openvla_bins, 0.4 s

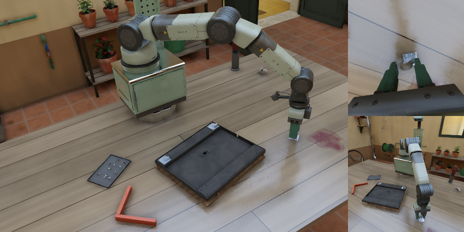R 459 59 1272, 9 81 58, 45 -56 70, 37. Camera 869, -9 -81 -58

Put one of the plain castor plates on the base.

129 131 131 128 128 128 100
